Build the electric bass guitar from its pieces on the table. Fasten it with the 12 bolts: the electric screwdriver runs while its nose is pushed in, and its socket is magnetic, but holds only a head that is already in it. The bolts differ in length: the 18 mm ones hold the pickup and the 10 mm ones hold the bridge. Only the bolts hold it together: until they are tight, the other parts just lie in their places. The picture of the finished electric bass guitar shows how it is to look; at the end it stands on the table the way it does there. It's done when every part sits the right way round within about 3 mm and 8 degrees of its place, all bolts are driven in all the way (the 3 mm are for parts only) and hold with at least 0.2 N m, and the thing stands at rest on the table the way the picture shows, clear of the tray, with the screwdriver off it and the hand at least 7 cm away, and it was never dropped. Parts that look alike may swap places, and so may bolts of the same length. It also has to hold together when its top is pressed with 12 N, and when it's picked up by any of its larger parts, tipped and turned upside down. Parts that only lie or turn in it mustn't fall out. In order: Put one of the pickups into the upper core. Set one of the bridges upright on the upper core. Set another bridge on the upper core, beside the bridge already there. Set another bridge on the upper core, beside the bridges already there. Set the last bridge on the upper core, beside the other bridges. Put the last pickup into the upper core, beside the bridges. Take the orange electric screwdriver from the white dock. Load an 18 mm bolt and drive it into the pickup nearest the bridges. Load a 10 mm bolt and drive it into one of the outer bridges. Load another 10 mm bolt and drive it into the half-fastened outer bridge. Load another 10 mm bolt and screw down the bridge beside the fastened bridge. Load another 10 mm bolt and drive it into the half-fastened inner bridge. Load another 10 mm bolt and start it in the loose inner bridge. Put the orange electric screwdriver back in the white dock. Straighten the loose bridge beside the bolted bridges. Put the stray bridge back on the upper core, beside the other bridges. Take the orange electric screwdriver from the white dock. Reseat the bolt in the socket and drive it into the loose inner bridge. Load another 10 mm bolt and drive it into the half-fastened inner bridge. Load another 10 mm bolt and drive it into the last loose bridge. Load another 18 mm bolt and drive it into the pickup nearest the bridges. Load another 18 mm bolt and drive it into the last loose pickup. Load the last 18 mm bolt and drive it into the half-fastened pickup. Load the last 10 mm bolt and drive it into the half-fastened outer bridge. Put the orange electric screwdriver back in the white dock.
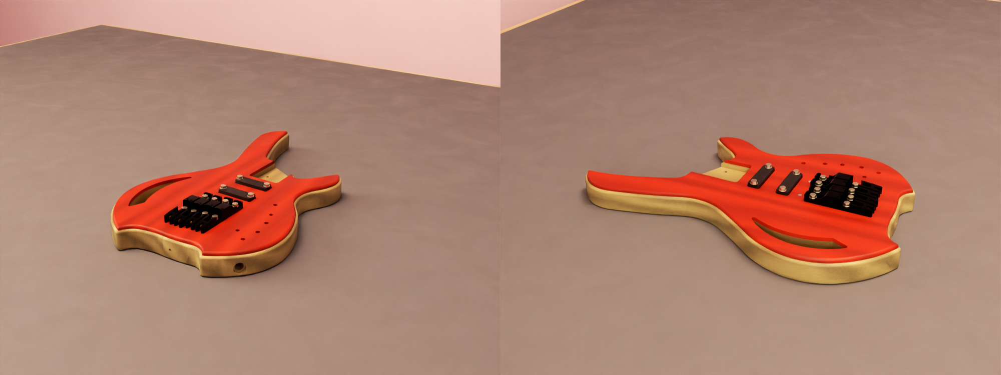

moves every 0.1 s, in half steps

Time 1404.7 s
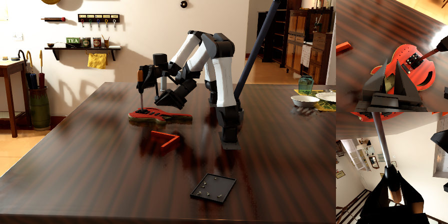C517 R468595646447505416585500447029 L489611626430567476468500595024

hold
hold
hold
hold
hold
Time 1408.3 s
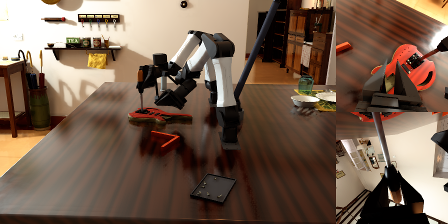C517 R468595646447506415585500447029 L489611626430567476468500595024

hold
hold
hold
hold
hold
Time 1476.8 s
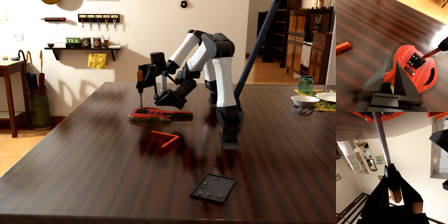C517 R468595646452508413588500452027 L489611626430567476468501595024

hold
hold
hold
hold
hold
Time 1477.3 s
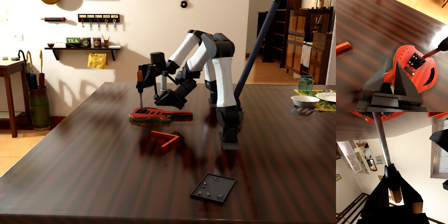C517 R468595646452508413588500452027 L489611626430567476468501595024

hold
hold
hold
hold
hold
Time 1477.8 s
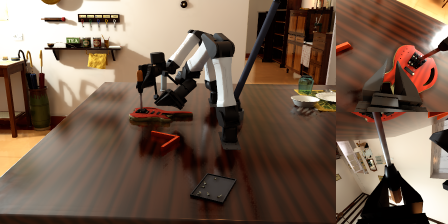C517 R468595646452508413588500452027 L489611626430567476468501595024

hold
hold
hold
hold
hold
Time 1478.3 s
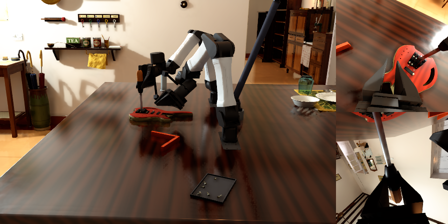C517 R468595646452508413588500452027 L489611626430567476468501595024

hold
hold
hold
hold
hold
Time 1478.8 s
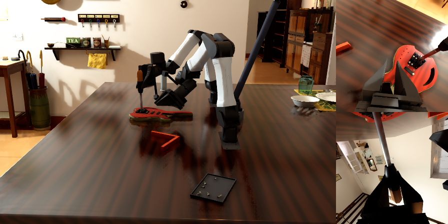C517 R468595646452508413588500452027 L489611626430567476468501595024

hold
hold
hold
hold
hold
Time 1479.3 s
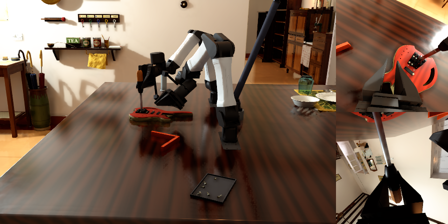C517 R468595646452508413588500452027 L489611626430567476468501595024

hold
hold
hold
hold
hold
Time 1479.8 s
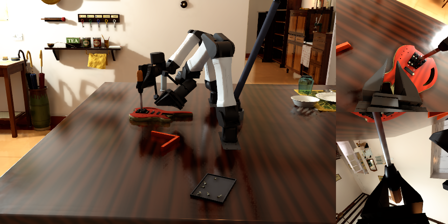C517 R468595646452508413588500452027 L489611626430567476468501595024

hold
hold
hold
hold
hold
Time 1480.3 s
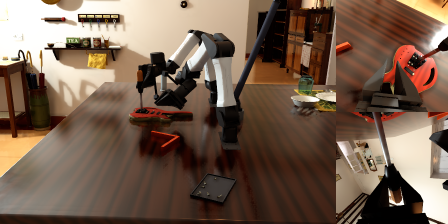C517 R468595646452508413588500452027 L489611626430567476468501595024

hold
hold
hold
hold
hold
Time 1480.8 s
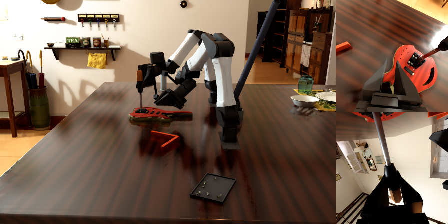C517 R468595646452508413588500452027 L489611626430567476468501595024

hold
hold
hold
hold
hold
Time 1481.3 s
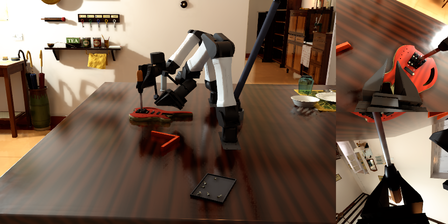C517 R468595646452508413588500452027 L489611626430567476468501595024

hold
hold
hold
hold
hold
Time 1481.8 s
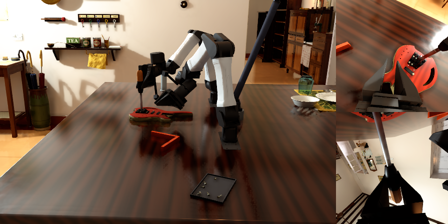C517 R468595646452508413588500452027 L489611626430567476468501595024

hold
hold
hold
hold
hold
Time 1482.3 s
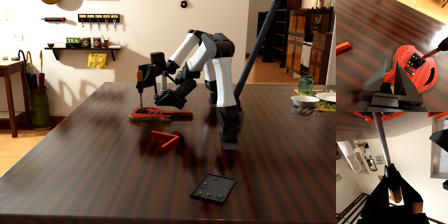C517 R468595646452508413588500452027 L489611626430567476468501595024

hold
hold
hold
hold
hold
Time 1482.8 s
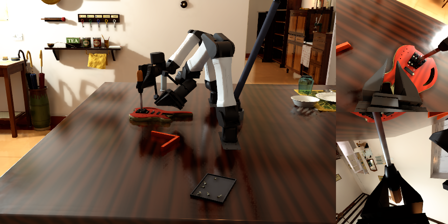C517 R468595646452508413588500452027 L489611626430567476468501595024

hold
hold
hold
hold
hold
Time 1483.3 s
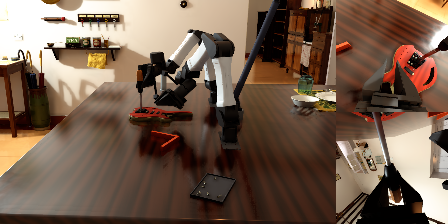C517 R468595646452508413588500452027 L489611626430567476468501595024

hold
hold
hold
hold
hold
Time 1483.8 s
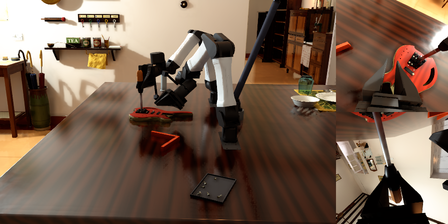C517 R468595646452508413588500452027 L489611626430567476468501595024

hold
hold
hold
hold
hold
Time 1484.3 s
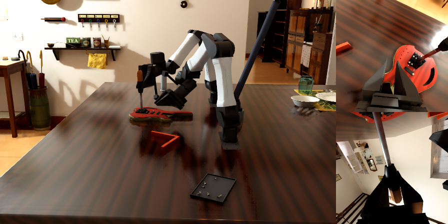C517 R468595646452508413588500452027 L489611626430567476468501595024

hold
hold
hold
hold
hold
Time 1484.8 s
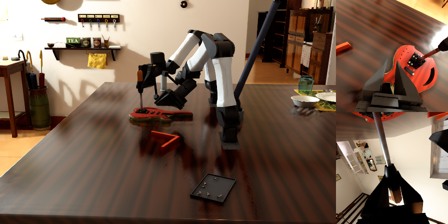C517 R468595646452508413588500452027 L489611626430567476468501595024

hold
hold
hold
hold
hold
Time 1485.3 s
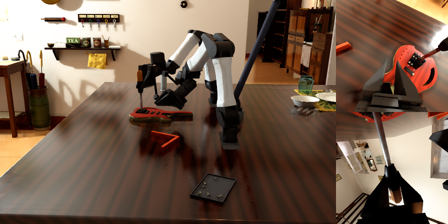C517 R468595646452508413588500452027 L489611626430567476468501595024

hold
hold
hold
hold
hold
